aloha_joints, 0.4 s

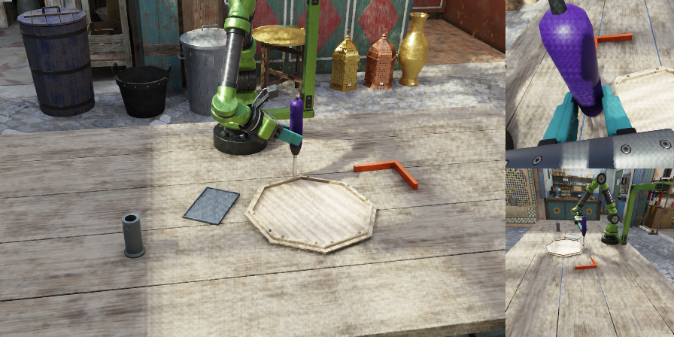R joints -1 20 -17 128 -96 -100 -123, 264 101 906, -21 83 -51, 97 24 0, 33. Camera 1481 -205 1527, -86 14 -50, 16 99 1
[-0.020, 0.341, -0.303, 2.230, -1.682, -1.747, -2.148, 0.36]

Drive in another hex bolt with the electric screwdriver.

[-0.023, 0.343, -0.304, 2.234, -1.686, -1.735, -2.153, 0.01]
